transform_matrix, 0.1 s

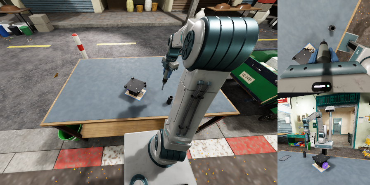R 492 -109 315, -1 0 -100, -94 -35 1, 36. Base. Camera -1 142 757, 62 -6 -78, -10 -99 0
matrix: 0.348 -0.938 -0.007 0.492 -0.938 -0.348 -0.004 -0.109 0.001 0.008 -1.000 0.315; gripper: 0.036
base: 0.000 0.000 0.000

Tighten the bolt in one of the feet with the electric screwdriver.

matrix: 0.478 -0.878 -0.002 0.512 -0.878 -0.478 -0.001 -0.064 0.000 0.003 -1.000 0.321; gripper: 0.026
